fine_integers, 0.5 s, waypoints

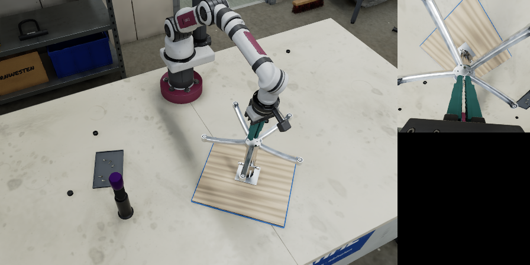R 476 27 199, -16 -1 -99, 3 -100 0, 5. Camera 1041 -421 1014, -59 28 -75, 43 90 0
47610,2710,19851,31286,397,-2456,466

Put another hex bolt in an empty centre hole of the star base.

47583,2753,19411,31281,418,-2465,0
